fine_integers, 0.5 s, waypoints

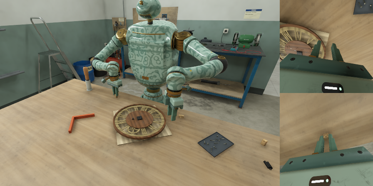R 355 -148 34, 0 0 -100, -13 -99 0, 16. L 518 344 124, 0 0 -100, 73 68 1, 35. Base. Camera 1098 507 578, -75 -45 -49, -50 86 -1
35455,-14818,3424,-31331,2045,-75,1596,51818,34420,12351,12487,28794,73,3498,0,0,0

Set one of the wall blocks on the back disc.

37876,-8308,9698,-26529,6939,3556,29,46446,21969,18057,14411,26308,-1186,2898,0,10,0
